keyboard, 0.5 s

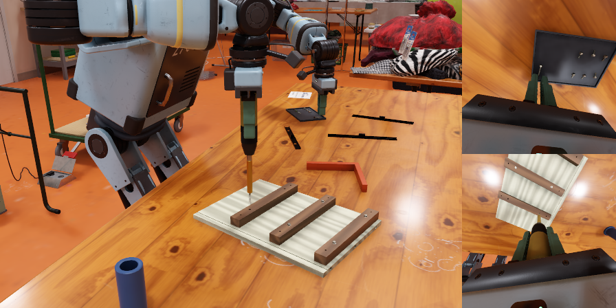R 31 270 810, 1 100 0, -6 0 -100, 32. L 308 443 1508, 0 100 0, -13 0 99, 7. Base. Camera 471, -1 37 93, 100 2 0

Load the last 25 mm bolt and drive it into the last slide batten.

R> x32 L> a4 f2 z5
